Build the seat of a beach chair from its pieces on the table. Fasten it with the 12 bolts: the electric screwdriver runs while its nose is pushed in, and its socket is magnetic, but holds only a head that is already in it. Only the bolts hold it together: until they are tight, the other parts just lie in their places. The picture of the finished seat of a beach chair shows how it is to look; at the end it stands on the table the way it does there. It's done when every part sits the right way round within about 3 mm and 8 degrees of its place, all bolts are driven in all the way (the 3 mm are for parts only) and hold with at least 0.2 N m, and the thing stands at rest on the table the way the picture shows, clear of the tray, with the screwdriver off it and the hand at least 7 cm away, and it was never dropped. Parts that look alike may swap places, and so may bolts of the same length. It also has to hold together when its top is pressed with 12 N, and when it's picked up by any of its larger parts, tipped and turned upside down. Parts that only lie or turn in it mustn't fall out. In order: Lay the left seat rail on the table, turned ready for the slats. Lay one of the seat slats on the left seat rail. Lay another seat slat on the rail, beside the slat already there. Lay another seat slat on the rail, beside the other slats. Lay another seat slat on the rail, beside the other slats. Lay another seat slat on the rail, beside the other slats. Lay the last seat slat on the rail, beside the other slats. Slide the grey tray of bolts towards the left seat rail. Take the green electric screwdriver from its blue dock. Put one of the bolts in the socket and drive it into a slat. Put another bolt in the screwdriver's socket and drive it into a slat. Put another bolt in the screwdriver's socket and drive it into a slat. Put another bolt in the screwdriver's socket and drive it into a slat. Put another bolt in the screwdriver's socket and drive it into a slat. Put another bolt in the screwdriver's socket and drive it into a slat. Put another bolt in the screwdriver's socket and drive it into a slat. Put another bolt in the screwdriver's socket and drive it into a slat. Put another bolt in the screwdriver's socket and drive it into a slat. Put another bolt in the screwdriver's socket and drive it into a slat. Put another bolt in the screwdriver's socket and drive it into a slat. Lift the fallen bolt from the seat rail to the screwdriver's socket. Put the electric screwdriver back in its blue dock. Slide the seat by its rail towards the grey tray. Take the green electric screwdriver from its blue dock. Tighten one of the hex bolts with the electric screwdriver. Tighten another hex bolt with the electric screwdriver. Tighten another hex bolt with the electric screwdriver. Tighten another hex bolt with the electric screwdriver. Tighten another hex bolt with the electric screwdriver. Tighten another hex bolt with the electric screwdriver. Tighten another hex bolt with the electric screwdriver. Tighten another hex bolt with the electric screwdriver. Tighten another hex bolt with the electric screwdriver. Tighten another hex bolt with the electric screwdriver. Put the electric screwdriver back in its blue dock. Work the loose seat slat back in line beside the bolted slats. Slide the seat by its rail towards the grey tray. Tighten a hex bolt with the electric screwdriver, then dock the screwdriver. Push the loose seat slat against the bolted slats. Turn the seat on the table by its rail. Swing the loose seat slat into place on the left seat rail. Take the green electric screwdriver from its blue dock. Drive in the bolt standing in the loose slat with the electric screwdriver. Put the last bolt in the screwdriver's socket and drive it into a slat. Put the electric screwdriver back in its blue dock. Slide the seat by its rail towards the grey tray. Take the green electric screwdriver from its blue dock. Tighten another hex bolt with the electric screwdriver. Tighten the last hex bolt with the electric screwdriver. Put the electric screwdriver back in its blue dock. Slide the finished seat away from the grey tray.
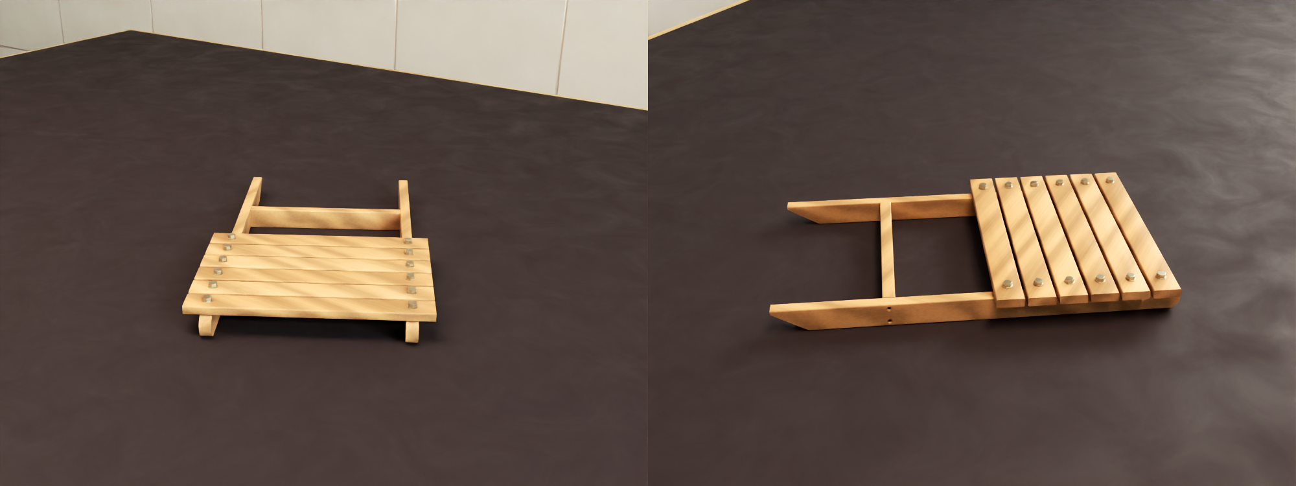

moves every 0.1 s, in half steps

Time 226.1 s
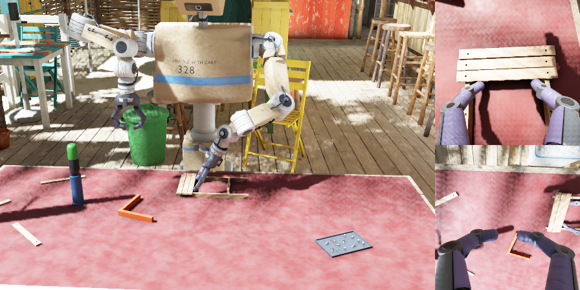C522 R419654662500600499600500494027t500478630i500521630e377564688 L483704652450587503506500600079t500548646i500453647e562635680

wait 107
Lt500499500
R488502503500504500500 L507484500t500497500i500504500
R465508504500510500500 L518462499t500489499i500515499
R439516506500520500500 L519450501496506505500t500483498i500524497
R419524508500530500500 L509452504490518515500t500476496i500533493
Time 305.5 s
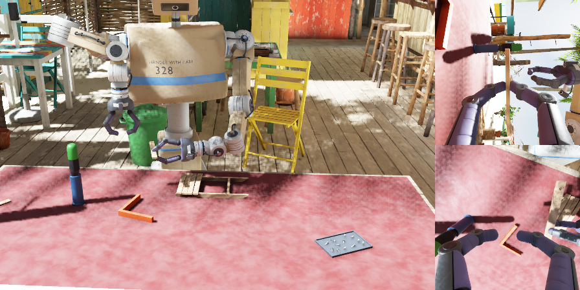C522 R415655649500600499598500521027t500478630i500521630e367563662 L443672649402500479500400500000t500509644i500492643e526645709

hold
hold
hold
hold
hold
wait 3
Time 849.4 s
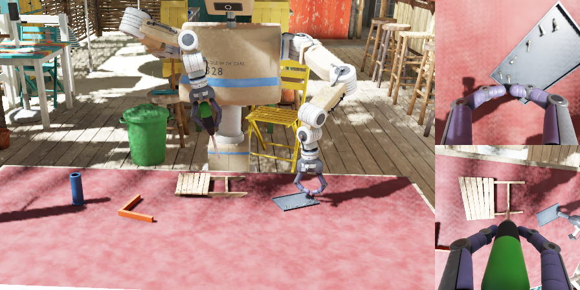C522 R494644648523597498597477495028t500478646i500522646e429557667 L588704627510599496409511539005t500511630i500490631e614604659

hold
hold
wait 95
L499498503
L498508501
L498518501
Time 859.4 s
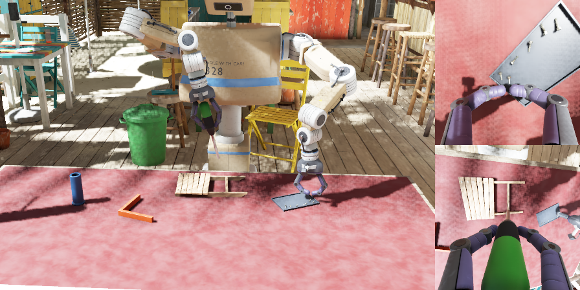C522 R494644648523597498597477495028t500478646i500522646e429557667 L588705627510599496409510539005t500511630i500490631e614605659

L498520501
L498516501
L498508501
hold
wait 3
L498498504
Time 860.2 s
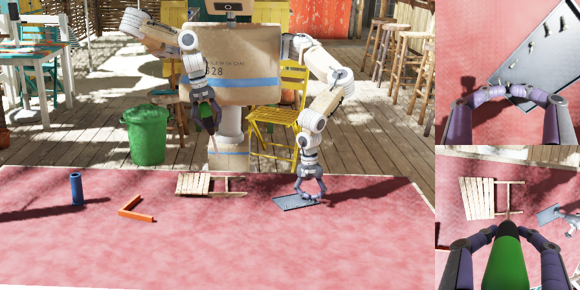C522 R494644648523597498597477495028t500478646i500522646e429557667 L588709626510599496409511539005t500511630i500490631e613607659

L498502504
L498504504
L499502505
L499502505
L499504503
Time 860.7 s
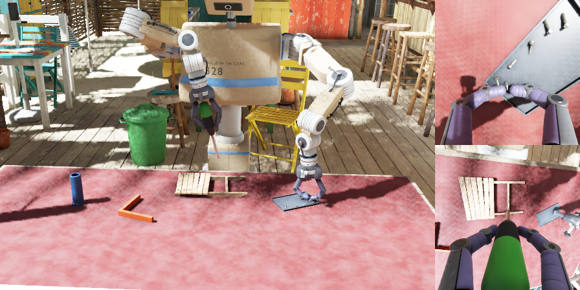C522 R494644648523597498597477495028t500478646i500522646e429557667 L587710627510599496409511539005t500511630i500490631e612608659

hold
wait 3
Lt500501501
Lt500496501i500505500
hold
Li500505500
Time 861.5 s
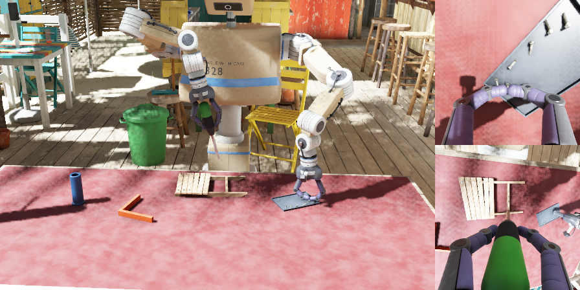C522 R494644648523597498597476495028t500478646i500522646e429557667 L587710627510599496409510539000t500507629i500493631e612608659

L499500503i500501499
Lt500499498i500505496
hold
Lt500498499i500507497
Lt500497499i500507497
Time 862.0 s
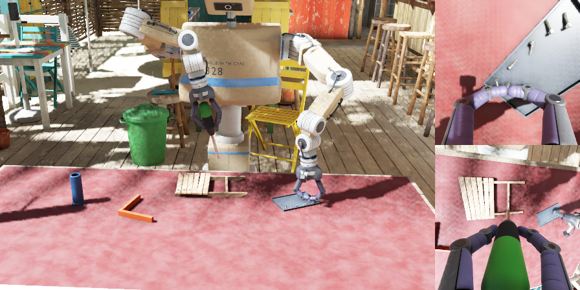C522 R494644648523597498597476495028t500478646i500522646e429557667 L587711627510599496409511539000t500508629i500493630e612608659

Lt500496499i500508496
hold
L499498503t500495498i500509495
Li500510494
Lt500494497i500511493
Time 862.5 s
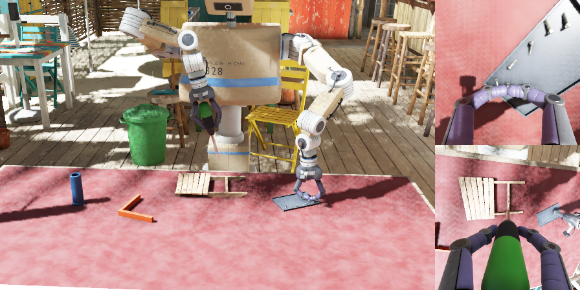C522 R494644648523597498597476495028t500478646i500522646e429557667 L587710627510599496409511539000t500507629i500494630e612608659

hold
Lt500494496i500512492
Lt500493496i500513492
Li500514491
Lt500492495
Li500515490
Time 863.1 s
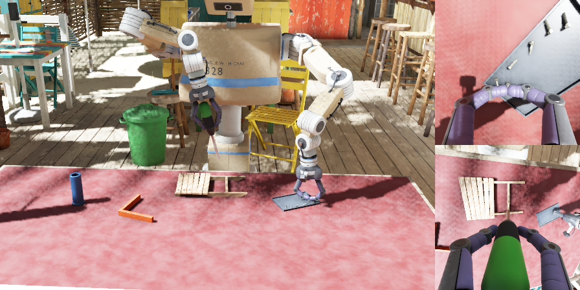C522 R494644648523597498597476495028t500478646i500522646e429557667 L587710627510599496409511539000t500507629i500494630e612608659

hold
Lt500491494i500515490
hold
L498488504
L493464504
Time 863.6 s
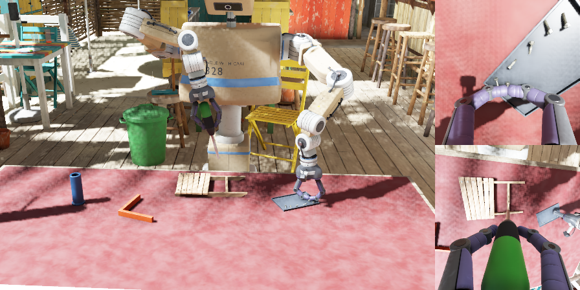C522 R494644648523597498597476495028t500478646i500522646e429557667 L587710627510599496409511539000t500507629i500495630e612608659

L489448504498494501500i500514491
L485448506499480505500
L479456508498460513500
L473454509499440519500
L465450511502422524500
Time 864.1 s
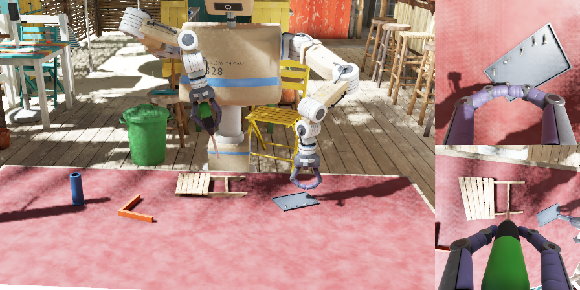C522 R494644648523597498597476495028t500478646i500522646e429557667 L582698628503600496401503514000t500507629i500495630e617603660

L459452512507410528500
L457458513511404531500
L455464514515398530500
L456472516521398532500
L453478515525402532500
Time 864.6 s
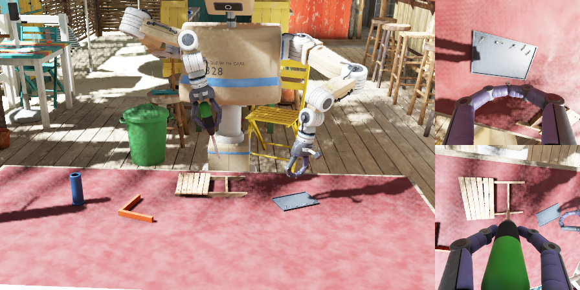C522 R494644648523597498597476495028t500478646i500522646e429557667 L571688631478598498428483433000t500507629i500495630e625605665

L455484514530404529500t500490493i500515490
L455488514535406528500
L455492514540408530500
L455492514545408530500
L457494513551410528500
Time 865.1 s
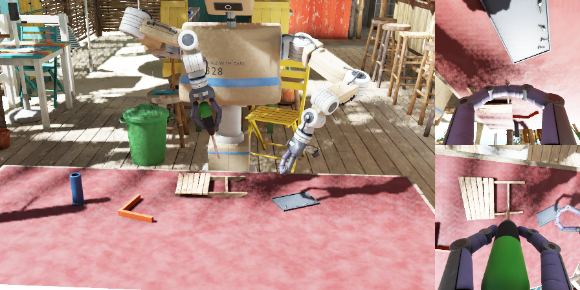C522 R494644648523597498597476495028t500478646i500522646e429557667 L558686634454589500507504400000t500507629i500495630e629612671

L457496513554414529500e505528516
L455498514558414529500t500492494i500513492
L455496514562420527500t500494496i500509495
L455496514566424526500t500497498i500505498
L455498514569428527500t500498498i500503499
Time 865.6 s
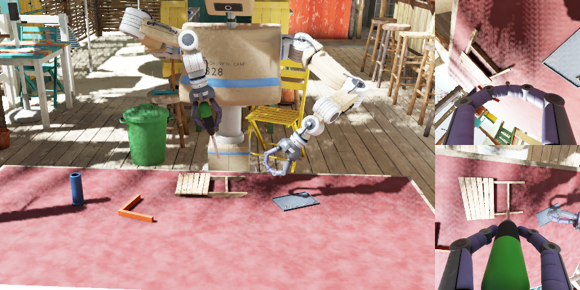C522 R494644648523597498597477495028t500478646i500522646e429557667 L546685637433574502562557447000t500507629i500495630e629621676

L455500514573430527500
L454498513578434527500t500497498
L451496515582438526500
L452496516584442525500t500495497i500504498
L450496517587446523500i500505498
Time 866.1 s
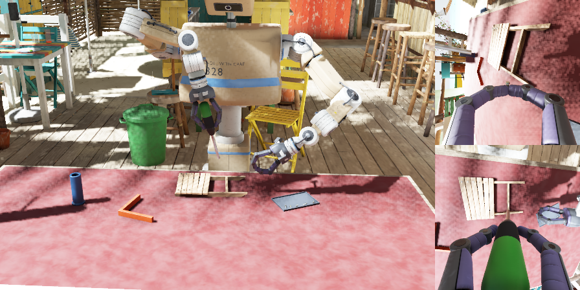C522 R494644648523597498597477495028t500478646i500522646e429557667 L534684640416554504552578536000t500507630i500495630e624632681

L447496517589452522500t500496497i500504498
L441498518592456523500i500503499
L437500518593460525500
L438502517584466521500
L443502517572476516500
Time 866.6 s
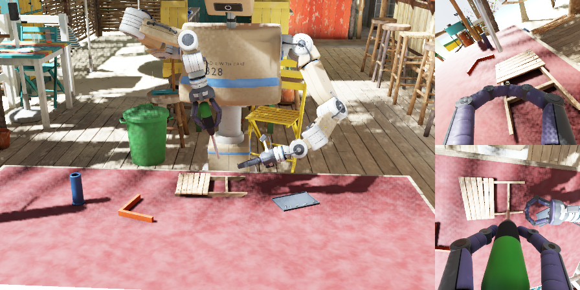C522 R494644648523597498597477495028t500478646i500522646e429557667 L519684644405532505514527595000t500507630i500495630e613643686

L447504512554484513500
L451504507533490509500
L456504507515494503500
L460504507504498500500
L468504505
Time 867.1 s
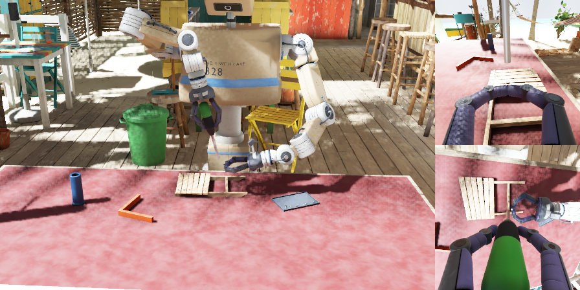C522 R494644648523597498597477495028t500478646i500522646e429557667 L506686646403524505505500600000t500507630i500495630e602648686

hold
hold
hold
hold
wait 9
Li500502500
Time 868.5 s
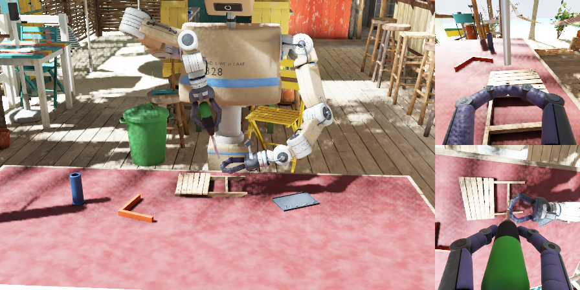C522 R494644648523597498597476495028t500478646i500522646e429557667 L504686646403524505505500600000t500507630i500495630e601648686

hold
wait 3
R501498502
R503510501
R507522500
R508522502
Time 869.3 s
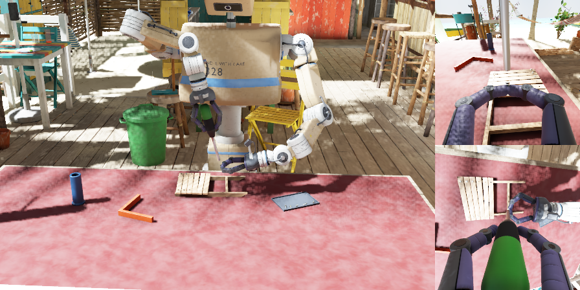C522 R495647647524597498597476495028t500478646i500522646e430559666 L504686646403524505505500600000t500507630i500495630e601648686

R505516501
R502506503 L499496503
hold
R499496503
hold
hold
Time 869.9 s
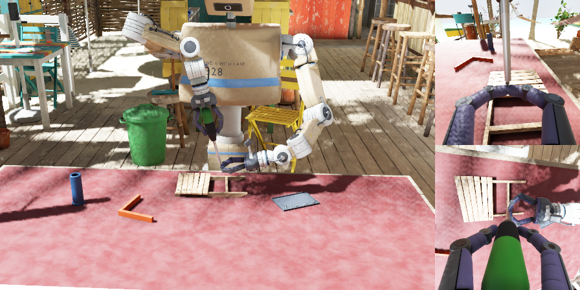C522 R496649647523597498597476495028t500478646i500522646e431560665 L504686646403524505505500600000t500507630i500495630e601648686

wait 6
Ri500461479
hold
R499500503
hold
R500502500
R501500502
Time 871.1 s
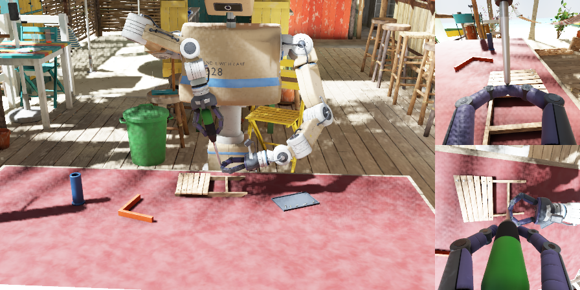C522 R496650647523597498597476495028t500478646i500522646e431561664 L504686646403524505505500600000t500507630i500495630e601648686

R501502502
hold
R501500502
R502502503
R502502503
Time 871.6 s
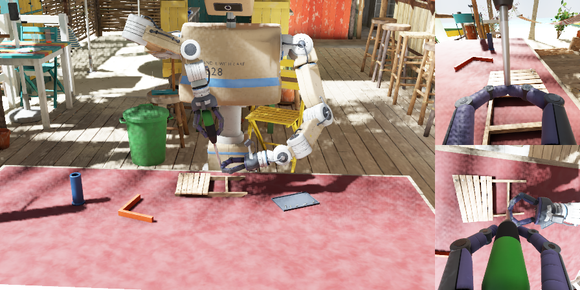C522 R497652647523597498597477495028t500478646i500522646e432562664 L504686646403524505505500600000t500507630i500494631e601648686

R502504503 Lt500495496i500504498
R502504503 Li500505498
Lt500494495i500506497
R501502502 Li500507497
Lt500493495
Lt500493494i500508496
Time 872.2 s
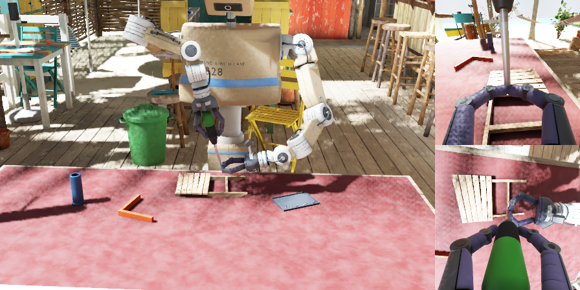C522 R497652647523597498597477495028t500478646i500522646e433563664 L504687646403524505505500600000t500507630i500494631e601648686

Lt500492494i500509495
Li500510495
R500498504 Lt500491493i500511494
R500494504 Lt500494497i500513491
R499492503 Lt500493496i500513491
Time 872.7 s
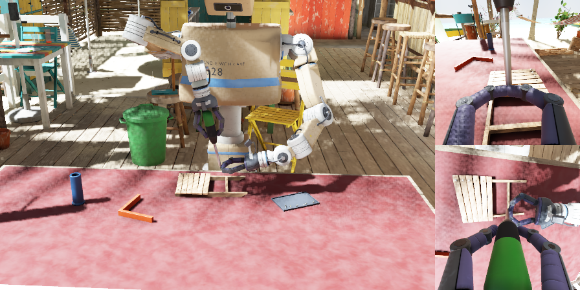C522 R497652647523597498597477495028t500478646i500522646e432562664 L504686646403524505505500600000t500506629i500496630e601648686

R498494501
Lt500492495i500513491
L499498503i500514491
Li500515490
Lt500491494
Lt500490494i500516489
L499496503t500490493i500517488
Li500516488
R500494504 Lt500495496i500511492
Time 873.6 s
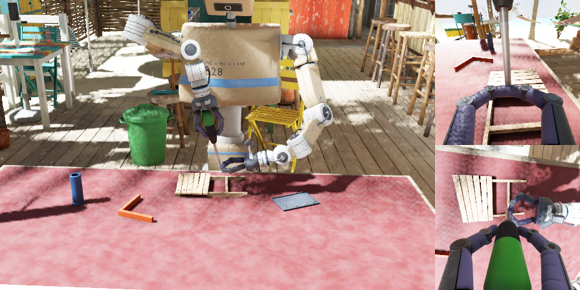C522 R496652647523597498597477495028t500478646i500522646e432562664 L504686646403524505505500600000t500505629i500496630e601648686

Lt500503499i500499497
R499492503 Lt500509501i500491500
R495492503 Li500490501
R481488511499500503500
R464486525500500507500e485480511 L504498502
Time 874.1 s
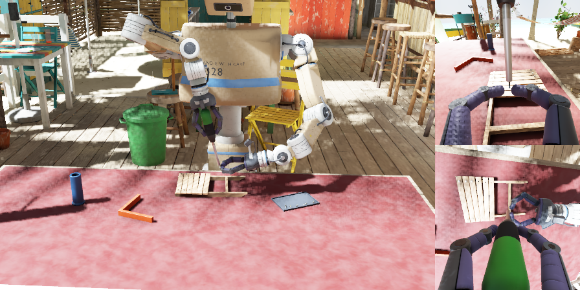C522 R494650648522598498597478495028t500478646i500522646e431561664 L504686646403524505505500600010t500514630i500487630e601648686

R457496550501500513500 L517496502501498497500
R456508572502500520500 L533496504501498495500i500499500
R463520579501500522500 L539512515499496491500
R467524575500500523500 L535530524498496489500
R473532562500500521500 L520540527499496491500
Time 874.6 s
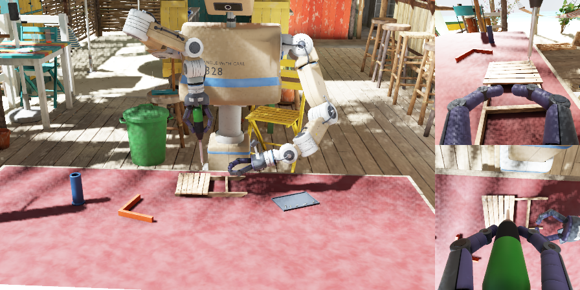C522 R484655666505600498600495495028t500478646i500522646e433558665 L512690649405531502502500600012t500514630i500486631e607648690

R481536543502500515500e536514491 L505538525500496493500
R488534523503500510500 L499532519500496493500
R493528508501500506500 L500522516
R497514502 L499510510
hold
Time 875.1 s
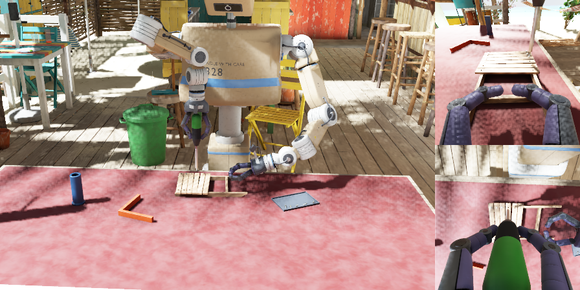C522 R482663670498600499600502495028t500478646i500522646e439562663 L512697652406534500500500600012t500514630i500486631e607651694

hold
hold
hold
hold
hold
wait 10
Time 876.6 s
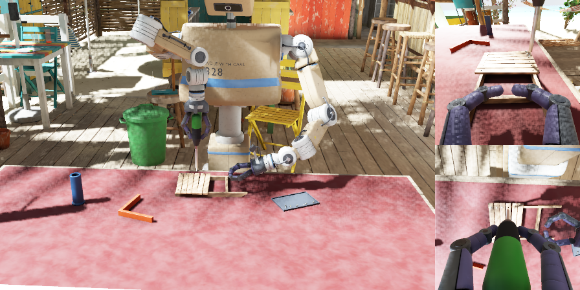C522 R481663670498600499600502495028t500478646i500522646e439562663 L512697652406534500500500600012t500514630i500486631e607651694

hold
hold
hold
hold
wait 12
R500498504
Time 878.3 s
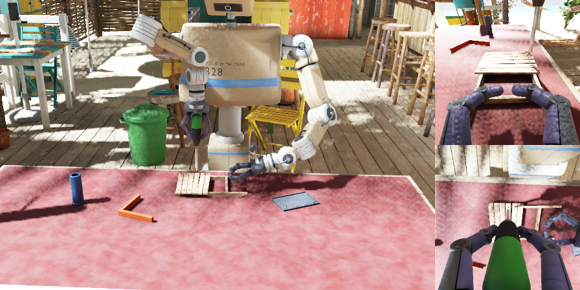C522 R482663670498600499600502495028t500478646i500522646e439562663 L512697652406534500500500600012t500514630i500486631e607651694

R501506506
R501512506
R500510504
R499506503
R499502503
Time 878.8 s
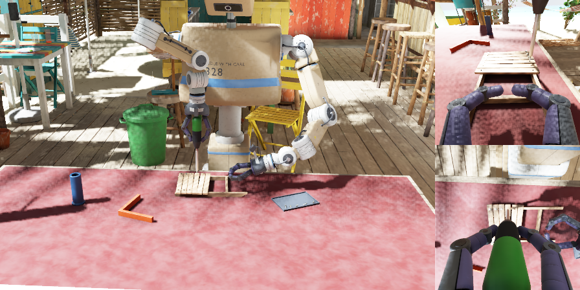C522 R482666670498600499600502495028t500478646i500522646e440565662 L512697652406534500500500600012t500514630i500486631e607651694

R499500503
hold
hold
hold
hold
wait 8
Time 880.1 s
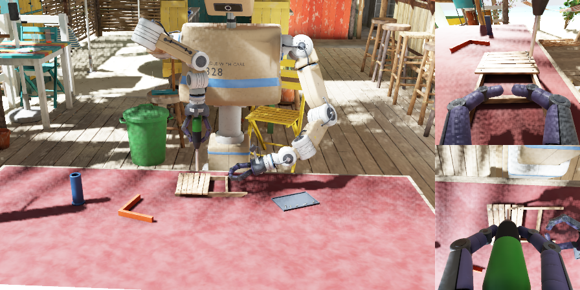C522 R482666670498600499600502495028t500478646i500522646e440565662 L512697652406534500500500600012t500514630i500486631e607651694

hold
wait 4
R499498503
R499500503
hold
R498500501
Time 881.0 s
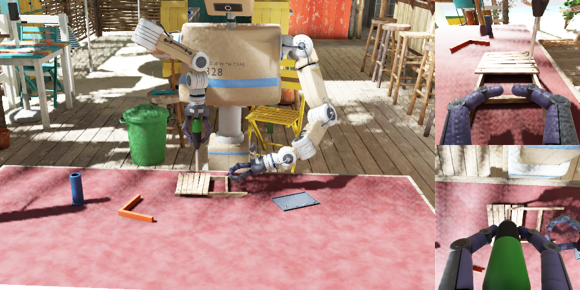C522 R482667670498600499600502495028t500478646i500522646e441566662 L512697652406534500500500600012t500514630i500486631e607651694

hold
R499500503
R499498503
hold
hold
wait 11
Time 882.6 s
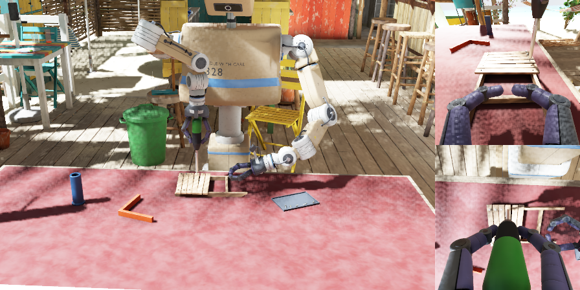C522 R482667670498600499600502495028t500478646i500522646e441566661 L512697652406534500500500600012t500514630i500486631e607651694

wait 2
R498498504
R498500504
R498502504
R499500503
R499500503
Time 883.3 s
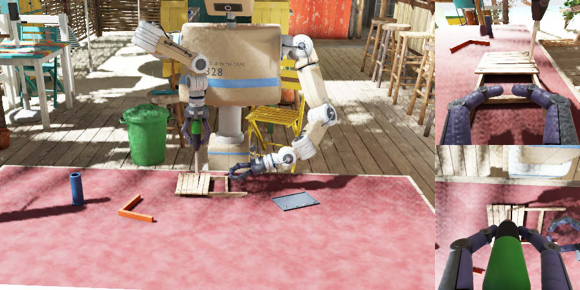C522 R481669670498600499600502495028t500478646i500522646e441567661 L512697652406534500500500600012t500514630i500486631e607651694

R499500503
R499500503
R499500503
hold
hold
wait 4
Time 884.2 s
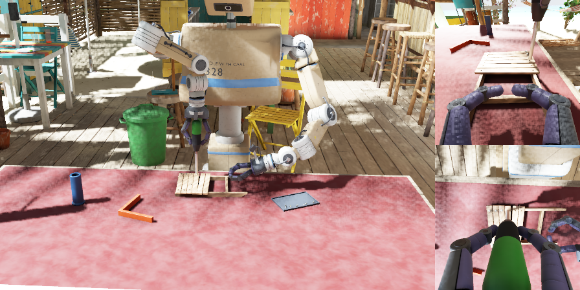C522 R481669671498600499600502495028t500478646i500522646e441568661 L512697652406534500500500600012t500514630i500486631e607651694

hold
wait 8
R499502503
hold
R499504503
hold
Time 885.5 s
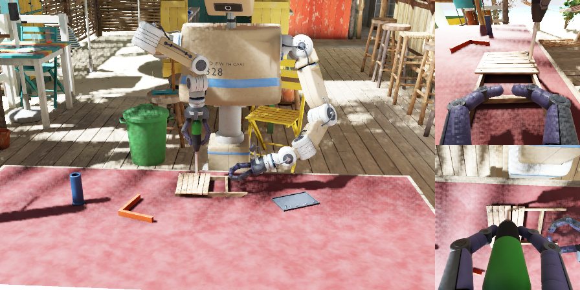C522 R481669671498600499600502495028t500478646i500522646e441568661 L512697652406534500500500600012t500514630i500486631e607651694

hold
R499502503
hold
R499502503
hold
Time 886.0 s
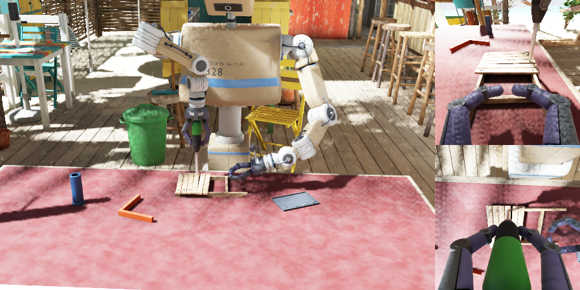C522 R482670671498600499600502495028t500478646i500522646e441568661 L512697652406534500500500600012t500514630i500486631e607651694

hold
R499502503
hold
hold
R499502503
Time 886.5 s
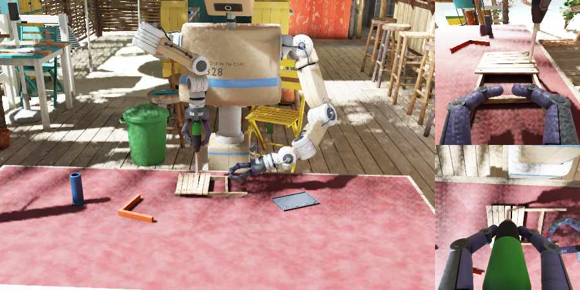C522 R482670671498600499600502495028t500478646i500522646e441568661 L512697652406534500500500600012t500514630i500486631e607651694

hold
hold
R498504501
Rt500528487
R499502503
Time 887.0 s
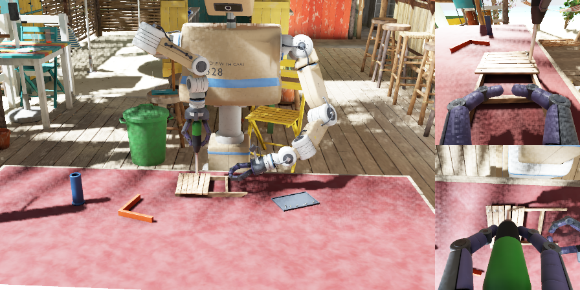C522 R482670670498600499600502495028t500478646i500522646e441569661 L512697652406534500500500600012t500514630i500486631e607651694

hold
R498502504
R498504504
hold
hold
